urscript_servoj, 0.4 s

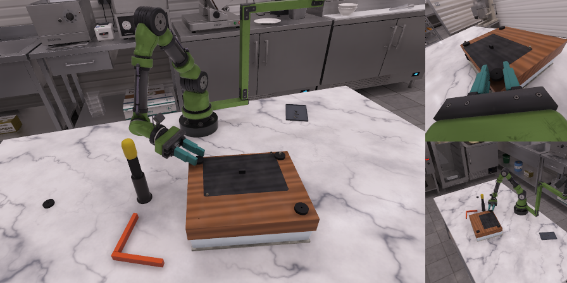R joints 42 31 -4 131 54 94 -9, 354 -64 122, 65 72 -26, 74 -67 -1, 32. Camera 941 -127 592, -80 16 -58, 23 97 -5
servoj([0.7324, 0.5474, -0.0724, 2.2870, 0.9480, 1.6406, -0.1652])
rq_move(168)

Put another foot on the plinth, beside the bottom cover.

servoj([0.7342, 0.5537, -0.0708, 2.2858, 0.9487, 1.6402, -0.1718])
rq_move(181)
